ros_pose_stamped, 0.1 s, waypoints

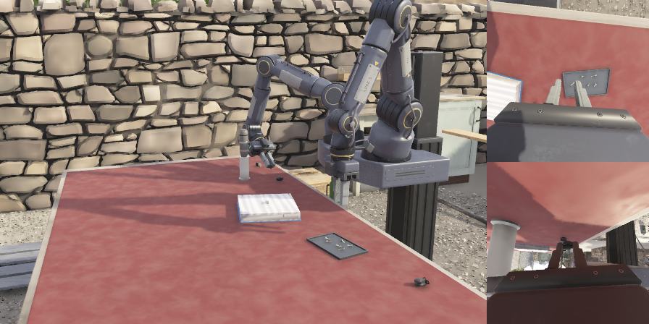R 287 -375 47, -11 80 -59, -97 -22 -11, 18. L 330 331 112, 0 0 -100, 0 100 0, 26. Base. Camera 956 1454 531, -28 -93 -24, -96 29 -2
right_pose: {position: {x: 0.2866, y: -0.3755, z: 0.0475}, orientation: {x: -0.711, y: 0.536, z: 0.322, w: 0.322}}
right_gripper: {position: 0.0184}
left_pose: {position: {x: 0.3301, y: 0.3307, z: 0.1125}, orientation: {x: 0.001, y: -1.000, z: 0.002, w: 0.001}}
left_gripper: {position: 0.0262}
base: {forward: 0.0000, left: 0.0000, turn_left: 0.000}

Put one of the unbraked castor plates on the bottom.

right_pose: {position: {x: 0.3011, y: -0.3277, z: 0.0575}, orientation: {x: -0.765, y: 0.472, z: 0.256, w: 0.354}}
right_gripper: {position: 0.0000}
left_pose: {position: {x: 0.3301, y: 0.3314, z: 0.1114}, orientation: {x: 0.005, y: -1.000, z: 0.001, w: 0.001}}
base: {forward: 0.0000, left: -0.0006, turn_left: 0.000}
